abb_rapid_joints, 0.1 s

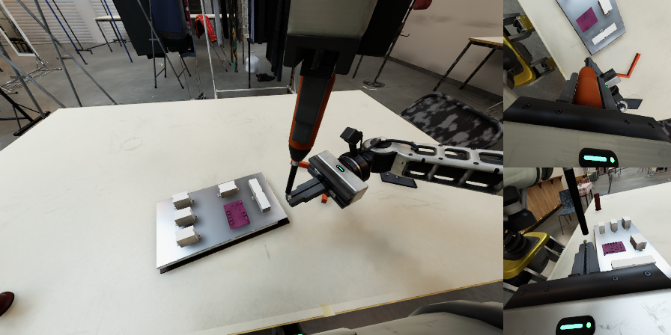R joints 66 74 -88 118 -21 57 -100, 293 -122 137, -26 94 -21, 96 26 0, 2. L joints 132 -4 -90 84 -48 91 -36, 292 -107 309, 1 0 -100, 82 -57 1, 34. Torso joints 307. Base. Head -8 46. Camera 120 -12 421, 69 -10 -72, -15 -99 0
T_ROB_R: MoveAbsJ [65.7,74.4,-87.6,118.5,-20.7,57.5,-100.5], vmax, fine, tool0;
T_ROB_R: g_MoveTo 1.6;
T_ROB_L: MoveAbsJ [131.9,-4.1,-89.8,83.9,-48.1,91.3,-35.8], vmax, fine, tool0;
T_ROB_L: g_MoveTo 34.4;
Set_torso [307.0];
Set_base [0.0,0.0,0.0];
Set_head [-8.4,46.1];

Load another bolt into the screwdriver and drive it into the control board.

T_ROB_R: MoveAbsJ [66.7,73.9,-86.9,118.6,-20.7,57.3,-98.8], vmax, fine, tool0;
T_ROB_R: g_MoveTo 0.0;
T_ROB_L: MoveAbsJ [132.0,-4.1,-89.7,83.7,-48.0,91.5,-35.9], vmax, fine, tool0;
T_ROB_L: g_MoveTo 0.0;
